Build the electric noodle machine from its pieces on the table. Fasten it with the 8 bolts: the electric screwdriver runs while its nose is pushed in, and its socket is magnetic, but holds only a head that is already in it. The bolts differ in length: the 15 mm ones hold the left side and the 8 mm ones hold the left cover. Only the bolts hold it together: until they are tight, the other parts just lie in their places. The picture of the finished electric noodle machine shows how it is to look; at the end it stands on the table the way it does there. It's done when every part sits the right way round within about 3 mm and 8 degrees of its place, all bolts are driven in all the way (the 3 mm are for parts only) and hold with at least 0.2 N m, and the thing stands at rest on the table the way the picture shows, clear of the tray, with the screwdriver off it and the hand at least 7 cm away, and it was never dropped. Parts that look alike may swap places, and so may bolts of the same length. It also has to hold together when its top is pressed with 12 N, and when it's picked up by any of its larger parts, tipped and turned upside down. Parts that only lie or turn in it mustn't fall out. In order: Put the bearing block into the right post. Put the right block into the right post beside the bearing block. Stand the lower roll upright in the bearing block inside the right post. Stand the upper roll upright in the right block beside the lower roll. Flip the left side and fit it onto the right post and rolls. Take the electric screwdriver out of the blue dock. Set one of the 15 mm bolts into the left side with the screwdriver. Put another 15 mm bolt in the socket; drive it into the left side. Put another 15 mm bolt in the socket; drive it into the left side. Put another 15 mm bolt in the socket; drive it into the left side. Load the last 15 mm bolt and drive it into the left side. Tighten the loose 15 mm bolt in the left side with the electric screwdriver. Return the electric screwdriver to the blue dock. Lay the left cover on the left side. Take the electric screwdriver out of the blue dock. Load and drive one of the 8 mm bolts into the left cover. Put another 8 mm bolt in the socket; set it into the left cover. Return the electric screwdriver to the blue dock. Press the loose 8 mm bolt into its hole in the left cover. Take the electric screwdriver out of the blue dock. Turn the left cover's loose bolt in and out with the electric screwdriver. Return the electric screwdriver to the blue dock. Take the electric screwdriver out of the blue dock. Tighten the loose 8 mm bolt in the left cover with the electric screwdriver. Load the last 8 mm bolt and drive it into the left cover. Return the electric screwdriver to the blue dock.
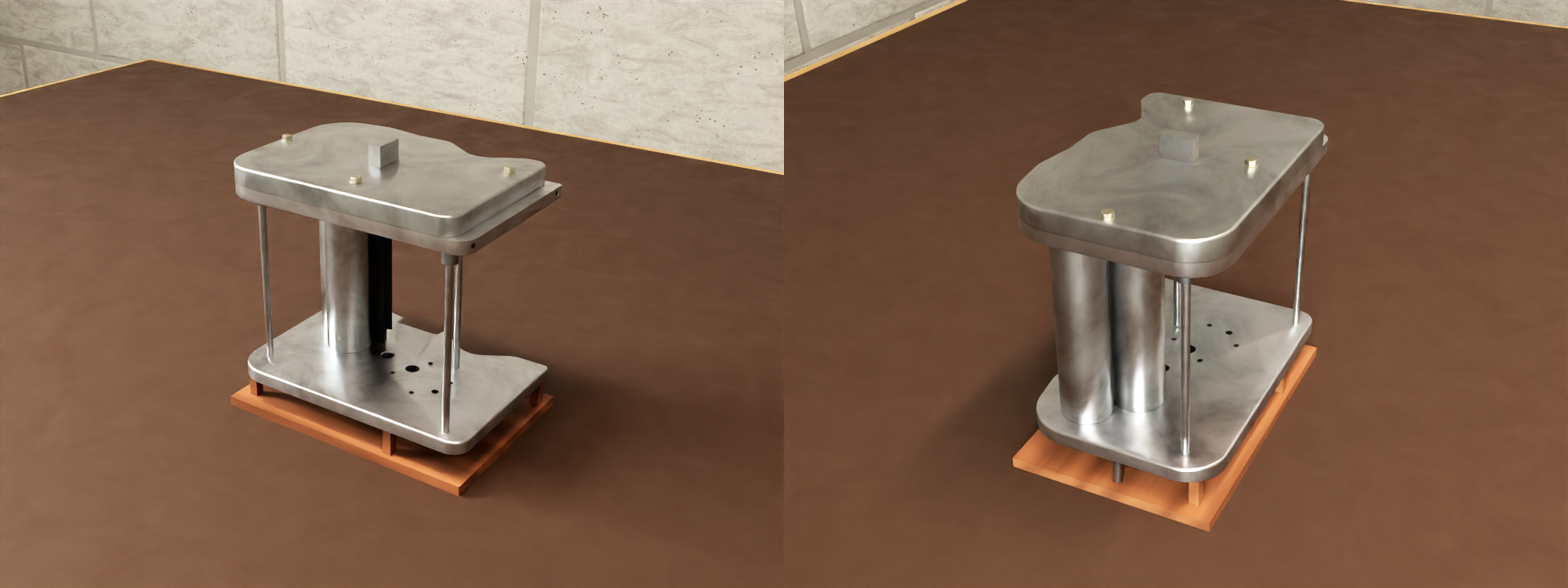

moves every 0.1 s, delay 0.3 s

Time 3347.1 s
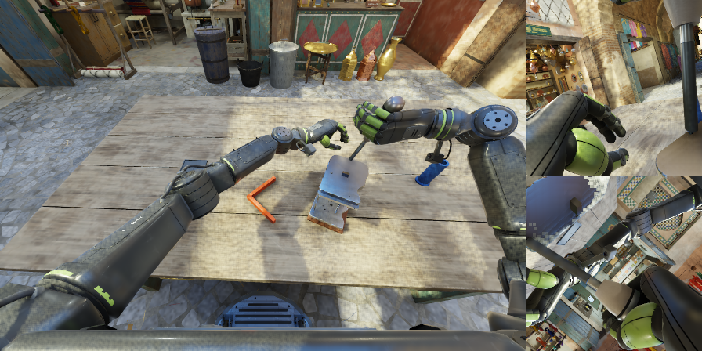C550 R558567353445505583419518445000t515542623i521549624m505542622r488547622l473548608e615591263 L564604372575566504444567450013t515467625i524440626m506439625r490459566l479461559e460583307 E500550

hold
hold
hold
hold
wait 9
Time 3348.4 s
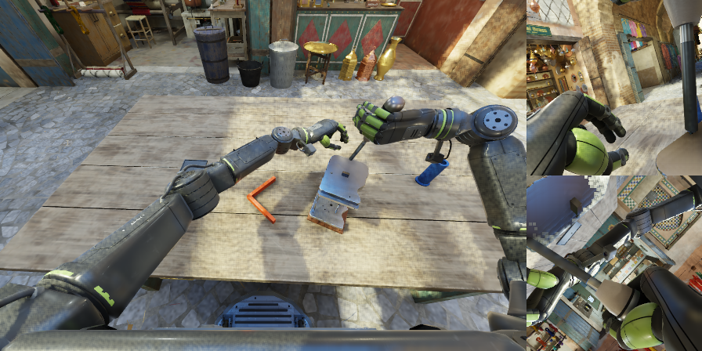C550 R558567353445505583419518445000t515542623i521549624m505542622r488547622l473548608e615591263 L564604372575566504444567450013t515467625i524440626m506439625r490459566l479461559e460583307 E500550

hold
hold
hold
hold
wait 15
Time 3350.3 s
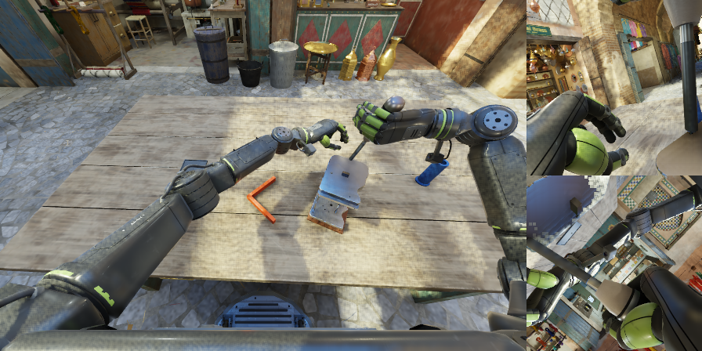C550 R558567353445505583419518445000t515542623i521549624m505542622r488547622l473548608e615591263 L564604372575566504444567450013t515467625i524440626m506439625r490459566l479461559e460583307 E500550

hold
hold
hold
hold
hold
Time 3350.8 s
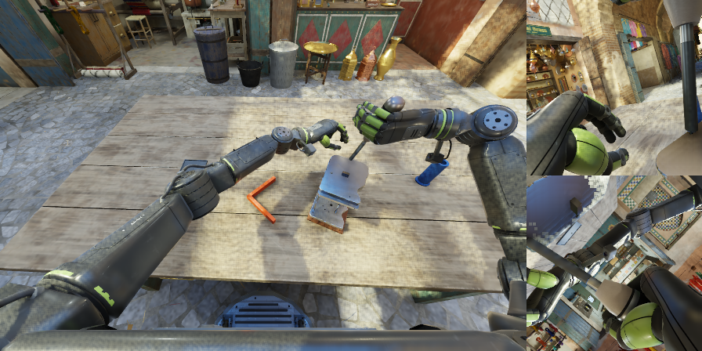C550 R558567353445505583419518445000t515542623i521549624m505542622r488547622l473548608e615591263 L564604372575566504444567450013t515467625i524440626m506439625r490459566l479461559e460583307 E500550

hold
hold
hold
hold
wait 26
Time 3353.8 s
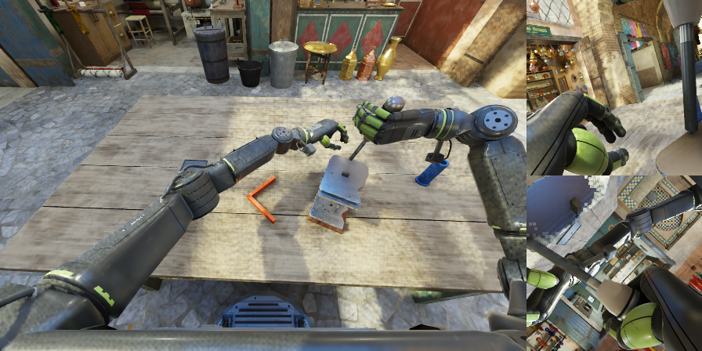C550 R558567353445505583419518445000t515542623i521549624m505542622r488547622l473548608e615591263 L564604372575566504444567450013t515467625i524440626m506439625r490459566l479461559e460583307 E500550

hold
hold
Rt505524489
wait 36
R499498498
R500499497
R502500495
R502500493501500500500
R502500492502500500500
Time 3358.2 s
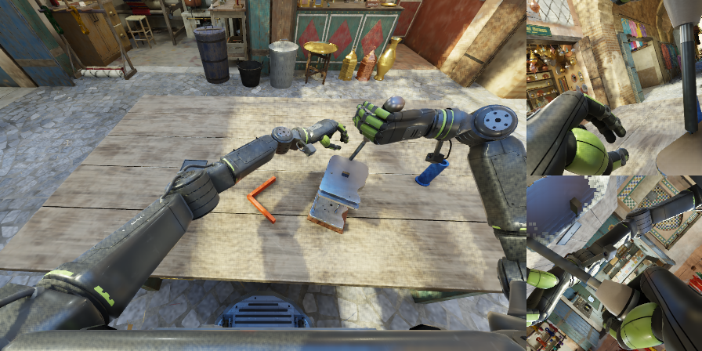C550 R558567353445505583419518445000t515542623i521549624m505542622r488547622l473548608e615591263 L564604372575566504444567450013t515467625i524440626m506439625r490459566l479461559e460583307 E500550

R502500492
R503500492501500499500
R502499493e504497494
R500499495
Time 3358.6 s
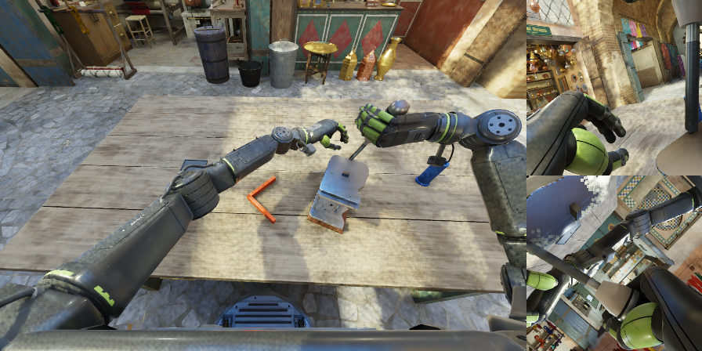C550 R559568351445503583418518445000t515542623i521549624m505542622r488547622l473548608e616592260 L564604372575566504444567450013t515467625i524440626m506439625r490459566l479461559e460583307 E500550

hold
hold
hold
hold
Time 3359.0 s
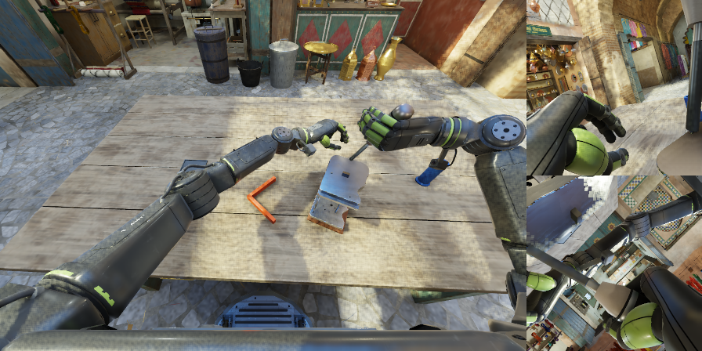C550 R564566349444501583419519445000t515542623i521549624m505542622r488547622l473548608e621591259 L567603372575566505445567450013t515467625i524440626m506439625r490459566l479461559e464582306 E500550

hold
hold
hold
hold
hold
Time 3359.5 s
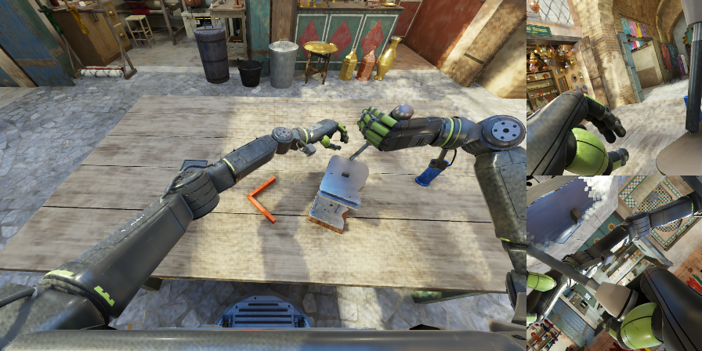C550 R563566349444501583419519445000t515542623i521549624m505542622r488547622l473548608e621591259 L567603372575566505445567450013t515467625i524440626m506439625r490459566l479461559e464582306 E500550

R500500496499500498500
R501501494
R502502492500500499500
R503503491500500499500
R502502492
hold
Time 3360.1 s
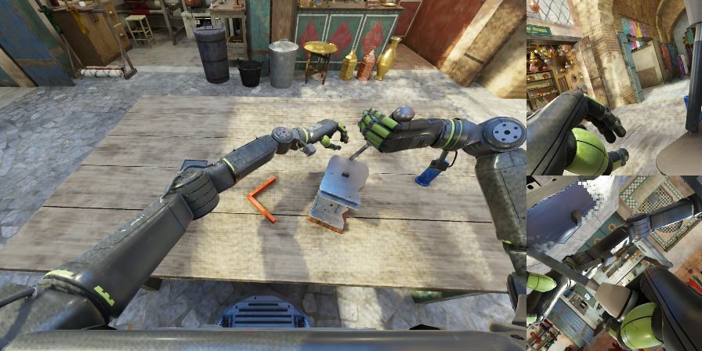C550 R564567348444500583419520445000t515542623i521549624m505542622r488547622l473548608e621591258 L567603372575566505445567450013t515467625i524440626m506439625r490459566l479461559e464582306 E500550

hold
hold
hold
hold
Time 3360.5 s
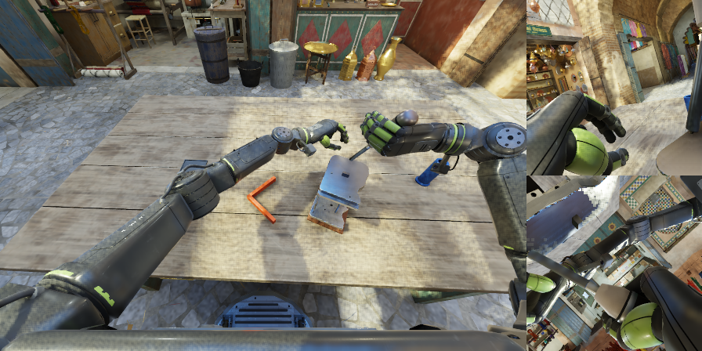C550 R561569346445498583418521446000t515542623i521549624m505542622r488547622l473548608e617594254 L564604372575566504444567450013t515467625i524440626m506439625r490459566l479461559e460583307 E500550

hold
hold
hold
hold
hold
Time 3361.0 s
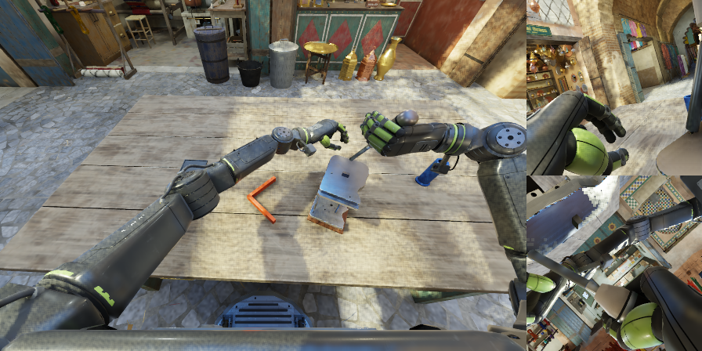C550 R565567347444498583419521445000t515542623i521549624m505542622r488547622l473548608e621592255 L567603372575566505445567450013t515467625i524440626m506439625r490459566l479461559e465582306 E500550

hold
hold
hold
hold
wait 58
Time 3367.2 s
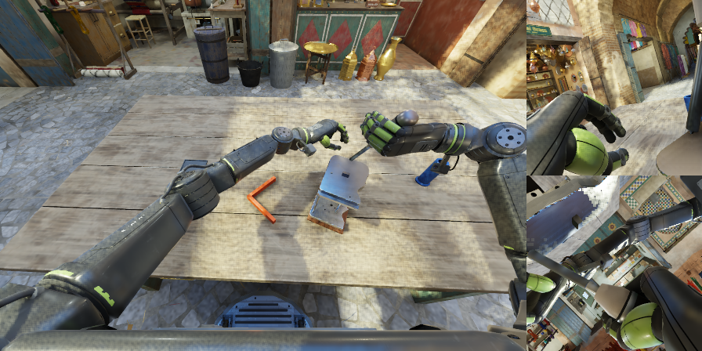C550 R565567347444498583419521445000t515542623i521549624m505542622r488547622l473548608e621592255 L567603372575566505445567450013t515467625i524440626m506439625r490459566l479461559e464582306 E500550

hold
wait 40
R500501497498500499500
hold
R499500498499500499500
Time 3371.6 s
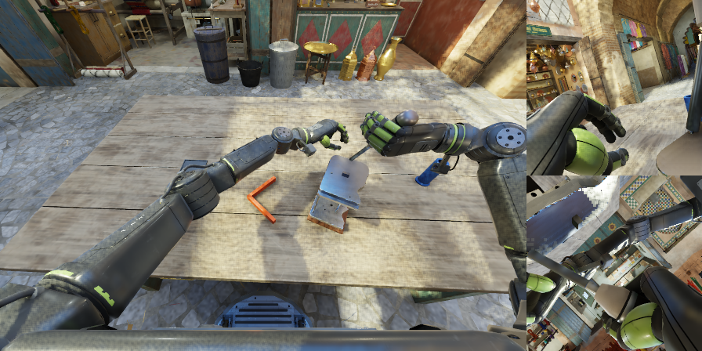C550 R561569346445498583418521446000t515542623i521549624m505542622r488547622l473548608e617594254 L564604372575566504444567450013t515467625i524440626m506439625r490459566l479461559e460583307 E500550

R499500499500500500500
R499500500
hold
R498500500499500499500
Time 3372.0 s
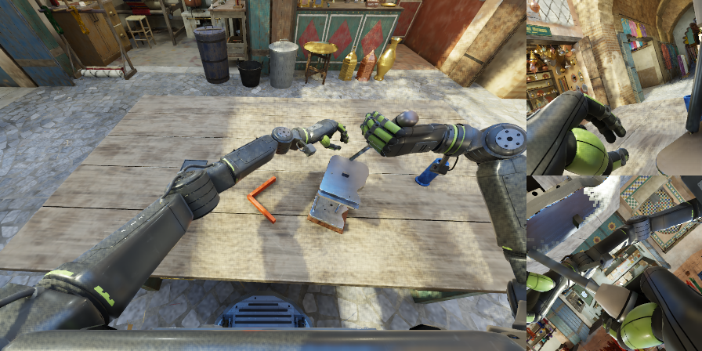C550 R561568346445496583418522447000t515542623i521549624m505542622r488547622l473548608e616595254 L564604372575566504444567450013t515467625i524440626m506439625r490459566l479461559e460583307 E500550

hold
R499500499
hold
hold
hold
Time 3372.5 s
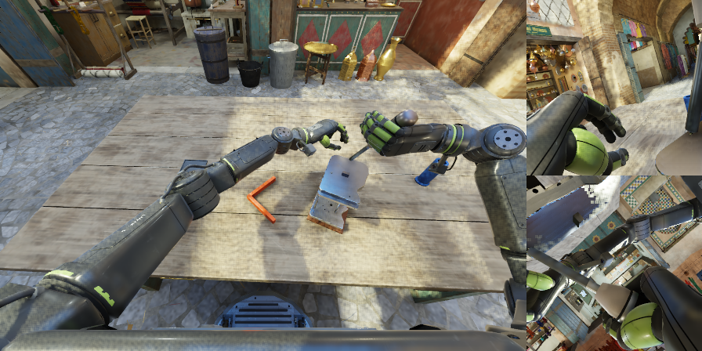C550 R561568347445495583418522447000t515542623i521549624m505542622r488547622l473548608e616595255 L564604372575566504444567450013t515467625i524440626m506439625r490459566l479461559e460583307 E500550

Rt504524489
hold
hold
hold
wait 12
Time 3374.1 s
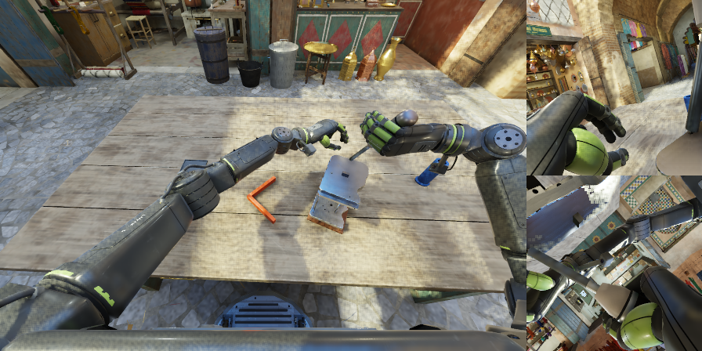C550 R561568347445495583418522447000t515542623i521549624m505542622r488547622l473548608e616595255 L564604372575566504444567450013t515467625i524440626m506439625r490459566l479461559e460583307 E500550

hold
hold
hold
hold
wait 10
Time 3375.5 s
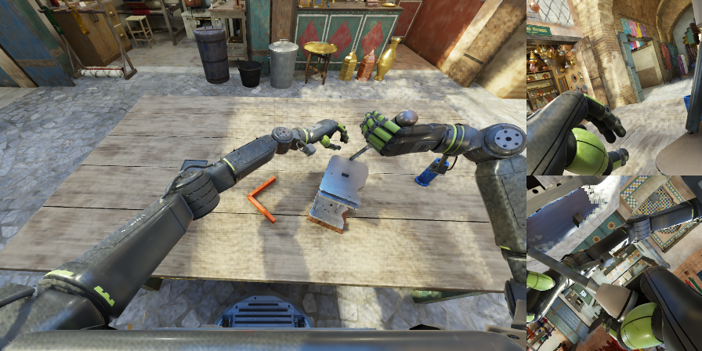C550 R561568347445495583418522447000t515542623i521549624m505542622r488547622l473548608e616595255 L564604372575566504444567450013t515467625i524440626m506439625r490459566l479461559e460583307 E500550

hold
hold
hold
hold
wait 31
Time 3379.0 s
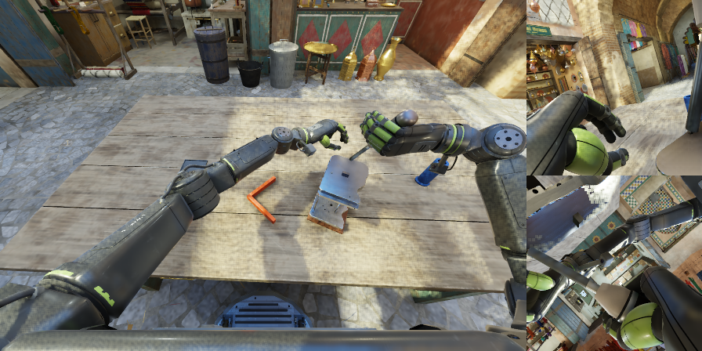C550 R561568347445495583418522447000t515542623i521549624m505542622r488547622l473548608e616595255 L564604372575566504444567450013t515467625i524440626m506439625r490459566l479461559e460583307 E500550

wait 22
Rt505524489
hold
hold
hold
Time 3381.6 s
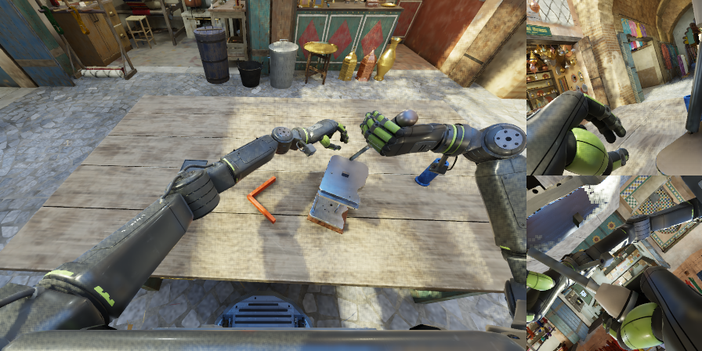C550 R561568347445495583418522447000t515542623i521549624m505542622r488547622l473548608e616595255 L564604372575566504444567450013t515467625i524440626m506439625r490459566l479461559e460583307 E500550

hold
hold
hold
hold
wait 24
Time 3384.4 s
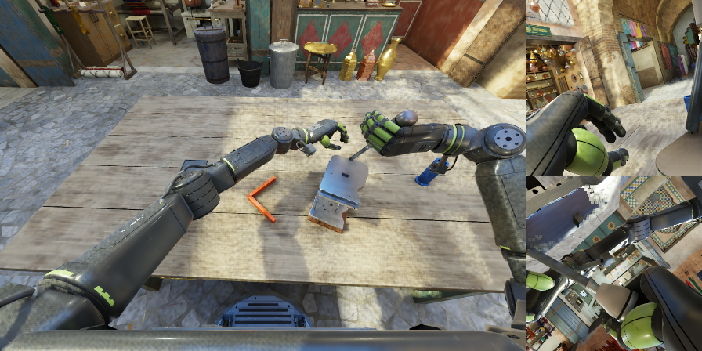C550 R561568347445495583418522447000t515542623i521549624m505542622r488547622l473548608e616595255 L564604372575566504444567450013t515467625i524440626m506439625r490459566l479461559e460583307 E500550

hold
hold
hold
hold
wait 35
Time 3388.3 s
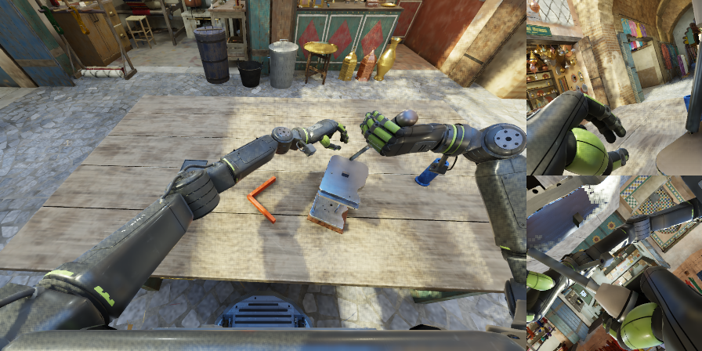C550 R561568347445495583418522447000t515542623i521549624m505542622r488547622l473548608e616595255 L564604372575566504444567450013t515467625i524440626m506439625r490459566l479461559e460583307 E500550

hold
hold
hold
hold
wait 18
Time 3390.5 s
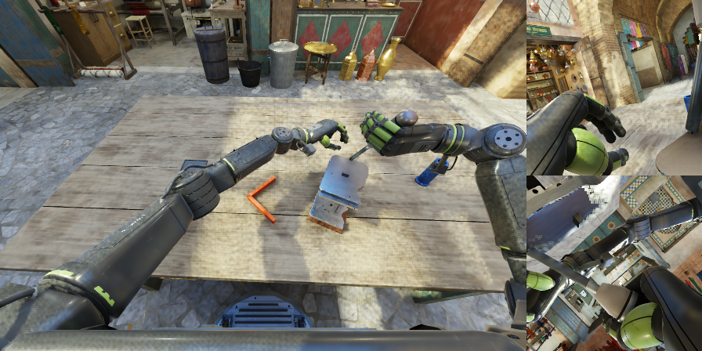C550 R561568347445495583418522447000t515542623i521549624m505542622r488547622l473548608e616595255 L564604372575566504444567450013t515467625i524440626m506439625r490459566l479461559e460583307 E500550

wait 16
Rt504524489
hold
hold
hold
hold
hold
hold
hold
hold
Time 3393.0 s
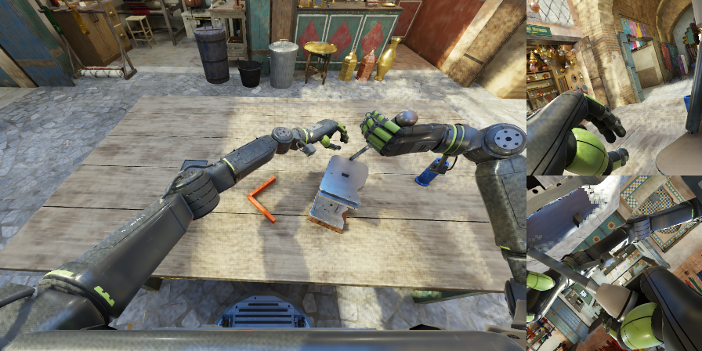C550 R561568347445495583418522447000t515542623i521549624m505542622r488547622l473548608e616595255 L564604372575566504444567450013t515467625i524440626m506439625r490459566l479461559e460583307 E500550

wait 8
R499501500
hold
R498502500
R498502500
hold
hold
hold
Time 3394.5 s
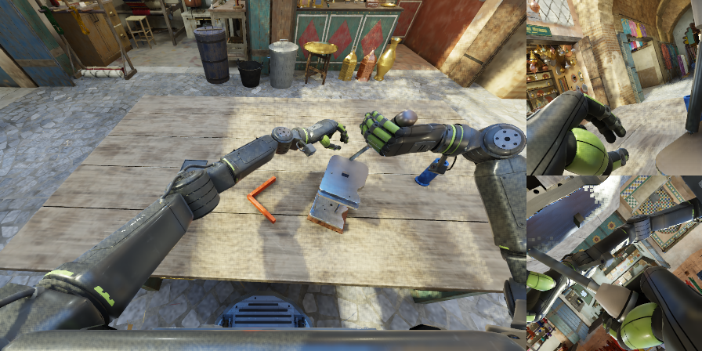C550 R561569347445495583418522447000t515542623i521549624m505542622r488547622l473548608e616595255 L564604372575566504444567450013t515467625i524440626m506439625r490459566l479461559e461583307 E500550

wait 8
R499500499
R499499498
hold
hold
hold
hold
hold
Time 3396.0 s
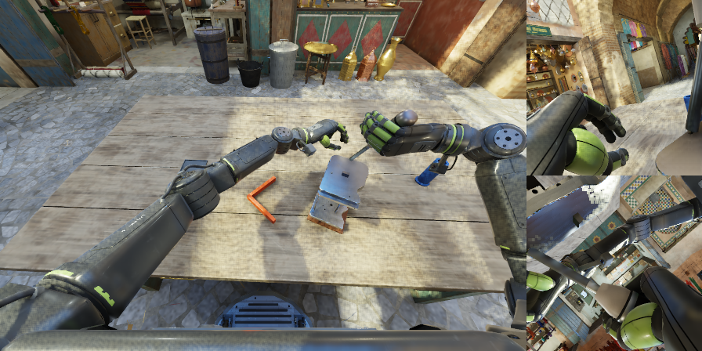C550 R561568347445495583418522447000t515542623i521549624m505542622r488547622l473548608e616595255 L564604372575566504444567450013t515467625i524440626m506439625r490459566l479461559e461583307 E500550

hold
hold
hold
hold
hold
hold
hold
hold
hold
hold
hold
hold
hold
hold
hold
hold
hold
hold
hold
hold
hold
hold
hold
hold
hold
hold
hold
hold
hold
hold
hold
hold
Rt505524489
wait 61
R499501499
R499502499
R499503499498500499500
R499504500
R498504500498500499500
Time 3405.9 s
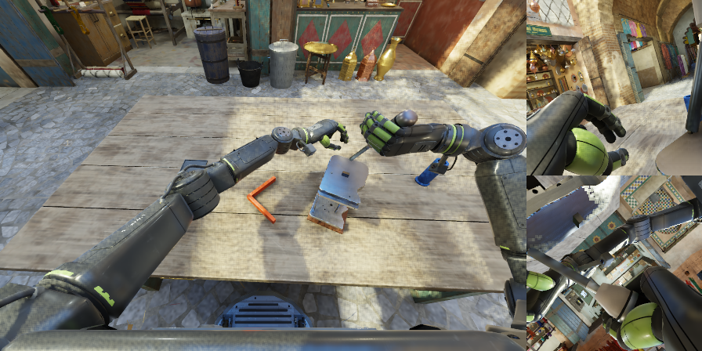C550 R561568347445495583418522447000t515542623i521549624m505542622r488547622l473548608e616595255 L564604372575566504444567450013t515467625i524440626m506439625r490459566l479461559e460583307 E500550

R498504500498500499500
R498504500
hold
hold
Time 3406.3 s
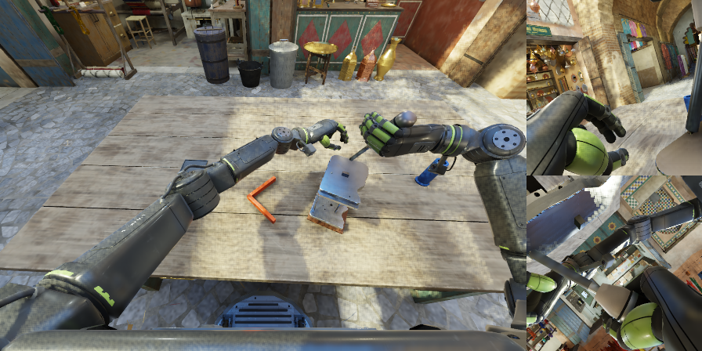C550 R561569347445496583418522447000t515542623i521549624m505542622r488547622l473548608e616595255 L564604372575566504444567450013t515467625i524440626m506439625r490459566l479461559e461583307 E500550

hold
Rt505525489
hold
hold
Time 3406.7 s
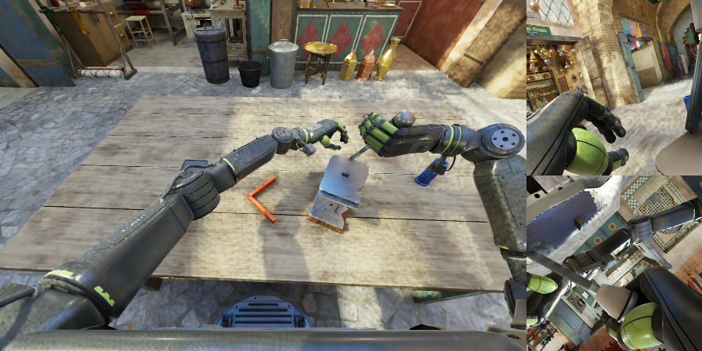C550 R561570347445497583418522447000t515542623i521549624m505542622r488547622l473548608e616595255 L564604372575566504444567450013t515467625i524440626m506439625r490459566l479461559e461583307 E500550

hold
hold
hold
hold
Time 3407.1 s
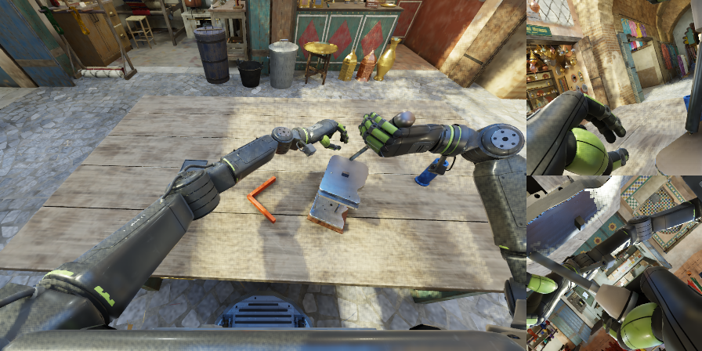C550 R561570347445497583418522447000t515542623i521549624m505542622r488547622l473548608e616595255 L564604372575566504444567450013t515467625i524440626m506439625r490459566l479461559e461583307 E500550

R499502500
R499500499500500500500
R500498499e502499498
R500497499501500500500
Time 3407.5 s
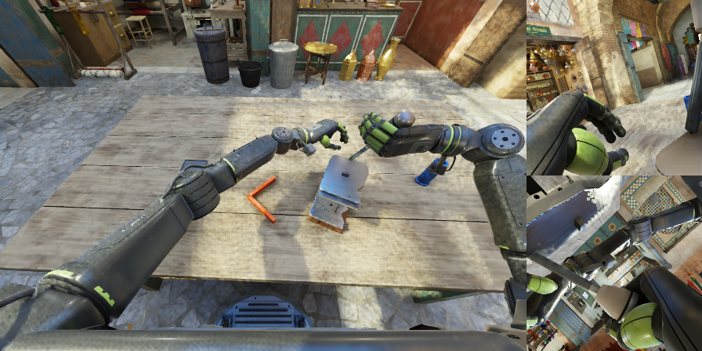C550 R561570347445497583418521446000t515541623i521549624m505542622r488547622l473548608e616595255 L564604372575566504444567450013t515467625i524440626m506439625r490459566l479461559e461583307 E500550

R499497499
hold
R499499499500500500500
hold
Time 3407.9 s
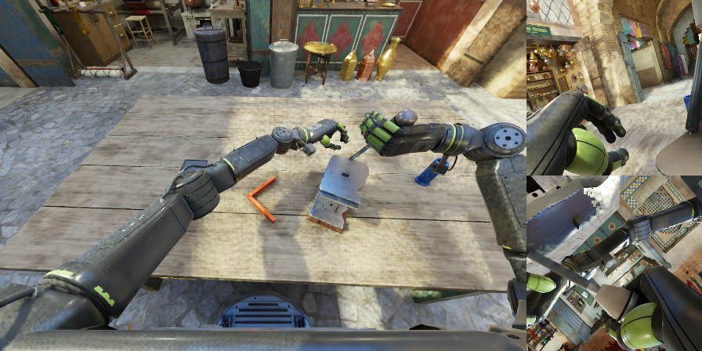C550 R561569347445497583418522447000t515542623i521549624m505542622r488547622l473548608e616594255 L564604372575566504444567450013t515467625i524440626m506439625r490459566l479461559e461583307 E500550

hold
hold
hold
hold
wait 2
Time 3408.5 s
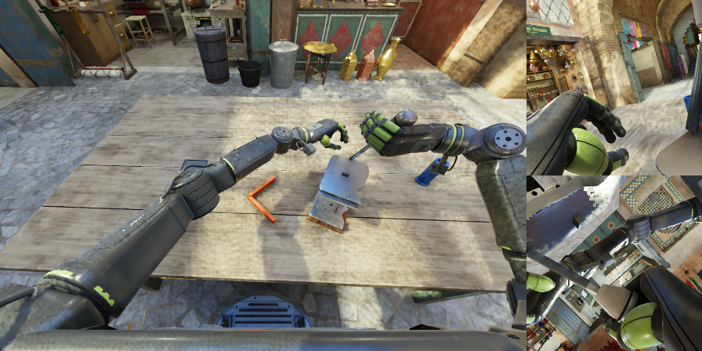C550 R561568347445496583418521447000t515542623i521549624m505542622r488547622l473548608e616595255 L564604372575566504444567450013t515467625i524440626m506439625r490459566l479461559e460583307 E500550

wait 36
Rt504525489
hold
hold
hold
hold
hold
hold
hold
hold
hold
hold
hold
hold
hold
hold
hold
hold
hold
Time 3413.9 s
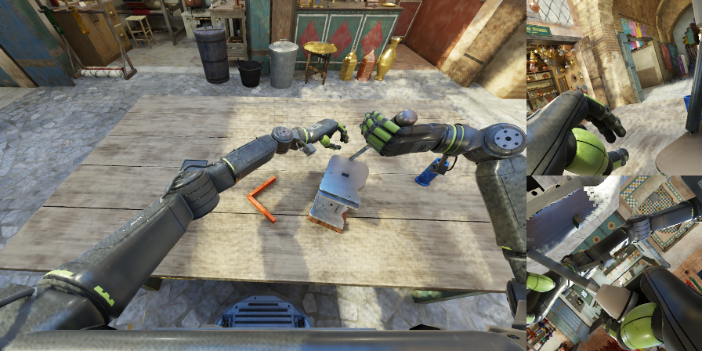C550 R561568347445496583418521447000t515542623i521549624m505542622r488547622l473548608e616595255 L564604372575566504444567450013t515467625i524440626m506439625r490459566l479461559e460583307 E500550

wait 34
R498498499
R498497499500500500500
R498496499501499501500
hold
hold
R499497498
hold
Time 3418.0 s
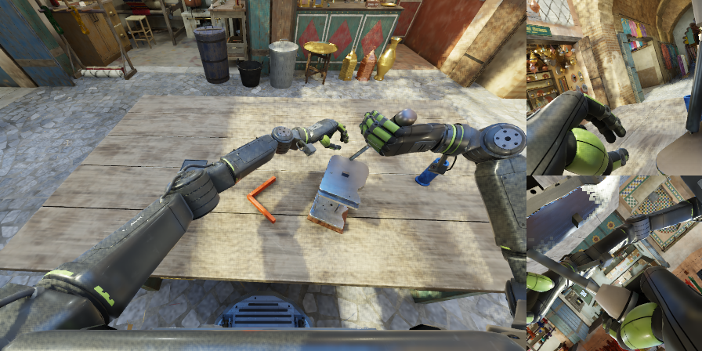C550 R560568347444495583418521446000t515542623i521549624m505542622r488547622l473548608e616595255 L564604372575566504444567450013t515467625i524440626m506439625r490459566l479461559e460583307 E500550

hold
hold
hold
hold
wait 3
